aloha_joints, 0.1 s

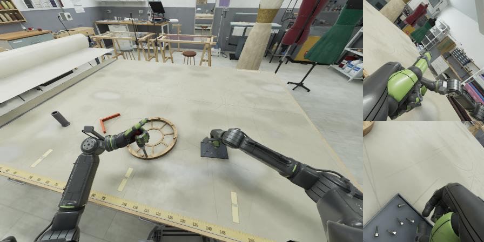R joints 40 44 -59 108 26 -68 53, 496 -179 786, 2 1 -100, 100 9 2, 2, tips 18 34 106, 18 59 108, 7 43 74, -10 40 66, -21 39 59. L joints 5 25 3 107 109 -72 20, 388 121 974, -38 -93 -4, -92 38 -5, 0, tips 65 -95 79, 23 -33 66, 5 -32 67, -11 -31 67, -28 -45 76. Torso joints 394. Base. Head 0 45. Camera 102 -1 1365, 71 0 -71, 0 -100 0
[0.094, 0.437, 0.058, 1.864, 1.907, -1.257, 0.342, 0.00, 0.065, -0.095, 0.079, 0.023, -0.033, 0.066, 0.005, -0.032, 0.067, -0.011, -0.031, 0.067, -0.028, -0.045, 0.076, 0.697, 0.776, -1.028, 1.889, 0.460, -1.187, 0.929, 0.02, 0.018, 0.034, 0.106, 0.018, 0.059, 0.108, 0.007, 0.043, 0.074, -0.010, 0.040, 0.066, -0.021, 0.039, 0.059, 0.394, 0.000, 0.000, 0.000, 0.001, 0.787]

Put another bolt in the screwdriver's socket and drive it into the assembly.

[0.091, 0.433, 0.057, 1.851, 1.908, -1.262, 0.332, 0.00, 0.064, -0.096, 0.079, 0.022, -0.036, 0.061, 0.005, -0.036, 0.060, -0.012, -0.034, 0.061, -0.029, -0.045, 0.074, 0.697, 0.775, -1.028, 1.889, 0.461, -1.188, 0.928, 0.02, 0.018, 0.034, 0.106, 0.018, 0.060, 0.108, 0.006, 0.043, 0.074, -0.010, 0.040, 0.066, -0.021, 0.040, 0.059, 0.394, 0.000, 0.000, 0.000, 0.001, 0.787]
